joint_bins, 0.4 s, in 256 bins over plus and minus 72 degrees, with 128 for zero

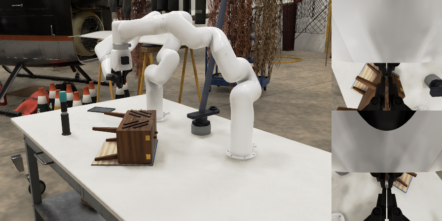R joints -13 -37 -17 156 41 85 58, 310 -272 255, 7 82 -57, 100 -9 0, 2. L joints 68 30 -4 68 2 82 150, 314 -232 280, 0 0 -100, -100 8 0, 6. Camera 1191 1366 635, -56 -78 -27, -81 58 -2

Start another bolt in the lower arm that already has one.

127 129 127 127 127 129 127 26 128 128 128 128 128 128 128 1
